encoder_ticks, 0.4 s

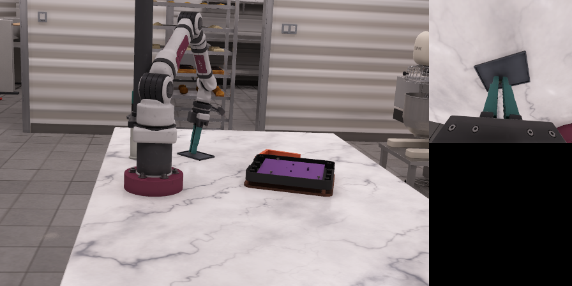R joints -66 48 95 -2 51 -155, 139 385 22, -16 -5 -99, 32 -95 0, 8. Camera -8 -1574 498, 11 97 -22, 99 -10 5
1300,2595,3132,2021,2627,289,8

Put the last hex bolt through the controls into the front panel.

1310,2487,3187,1911,2638,385,0
